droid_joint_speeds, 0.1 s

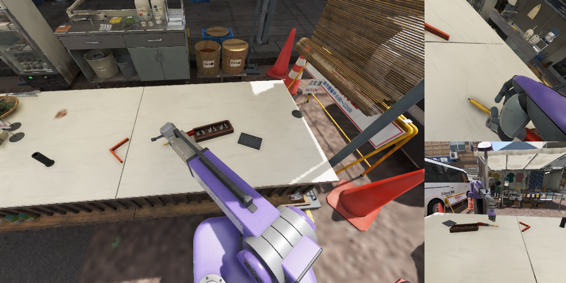R joints -33 75 160 -15 -41 25, 673 382 820, -1 0 -100, 96 28 -1, 0, tips 18 35 104, 19 61 104, 6 36 87, -9 32 78, -18 33 70. Torso joints 683. Base. Head -5 54. Camera 29 166 1653, 58 -5 -81, -9 -100 0

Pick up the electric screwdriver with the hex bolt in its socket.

[0.00, 0.00, 0.000, 0.00, 0.00, 0.00, 0.99, 0.000, -0.010, 0.015, -0.005, 0.015, 0.020, 0.000, 0.004, 0.014, 0.000, 0.000, 0.000, 0.000, 0.000, 0.000, 0.000, 0.000, 0.000, 0.00, 0.00, 0.00]
